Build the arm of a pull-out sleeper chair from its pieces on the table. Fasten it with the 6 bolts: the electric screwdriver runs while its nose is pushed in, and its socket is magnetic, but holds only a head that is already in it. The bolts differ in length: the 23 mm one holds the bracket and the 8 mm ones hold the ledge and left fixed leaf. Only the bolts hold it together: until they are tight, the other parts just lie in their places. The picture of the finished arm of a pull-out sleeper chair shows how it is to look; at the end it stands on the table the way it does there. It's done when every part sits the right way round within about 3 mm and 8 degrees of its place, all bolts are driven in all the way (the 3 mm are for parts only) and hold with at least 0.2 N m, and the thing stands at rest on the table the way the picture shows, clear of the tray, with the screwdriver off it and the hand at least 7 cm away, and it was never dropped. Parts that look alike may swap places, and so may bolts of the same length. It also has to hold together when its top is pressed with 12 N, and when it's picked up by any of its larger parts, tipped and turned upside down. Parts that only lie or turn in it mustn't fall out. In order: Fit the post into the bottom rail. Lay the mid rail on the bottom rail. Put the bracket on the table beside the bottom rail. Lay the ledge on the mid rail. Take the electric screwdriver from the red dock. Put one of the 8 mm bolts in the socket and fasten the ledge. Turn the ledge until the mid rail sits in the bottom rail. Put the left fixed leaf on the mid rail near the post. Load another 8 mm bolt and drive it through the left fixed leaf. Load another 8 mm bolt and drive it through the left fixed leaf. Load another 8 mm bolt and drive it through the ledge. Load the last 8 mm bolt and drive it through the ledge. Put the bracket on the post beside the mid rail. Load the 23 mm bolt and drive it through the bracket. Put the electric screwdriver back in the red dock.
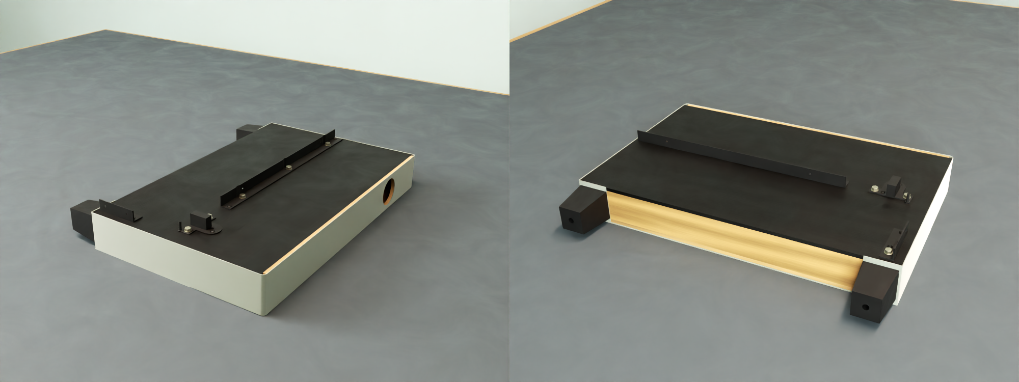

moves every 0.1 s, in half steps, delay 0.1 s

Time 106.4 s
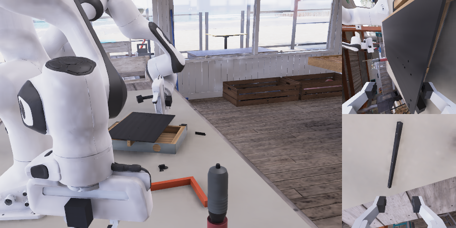C518 R465590357501600501599500484043e414457422 L482598564478535409505594535076e426485583

R491508494
R499502498498500499500
R500500500
hold
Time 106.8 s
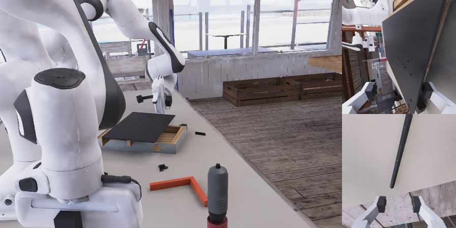C518 R461592356500600500599500487043e417458421 L482598564478535409505594535076e426485583

hold
hold
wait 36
R501502502502500501503
R505508514502504501500
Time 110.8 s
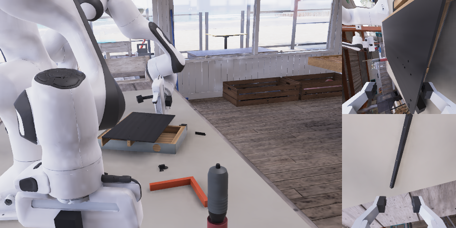C518 R462592356500600500599500487043e417458421 L482598564478535409505594535076e426485583

R509518529500508500495
R514530549500512500495
R518540565500514500500
R524546573498518499500
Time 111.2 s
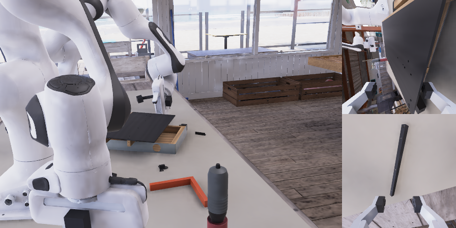C518 R464597364500600501598500480040e420458422 L482598564478535409505594535076e426485583

R525548575500520500495
R522546574499518502500
R518540563499514502495
R513528545500510500500
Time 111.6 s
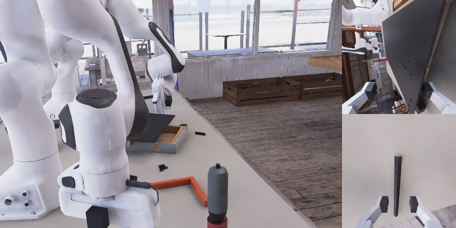C518 R468605377500600500595500468035e433460425 L482598564478535409506594535076e426485583

R507516527500506500495
hold
R501502502500500500496
hold
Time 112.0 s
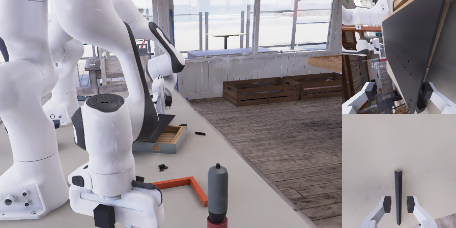C518 R470610384500600499593500463022e439462427 L482598564478535409505594535076e426485583

hold
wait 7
R500502500
R500506500
R498514499
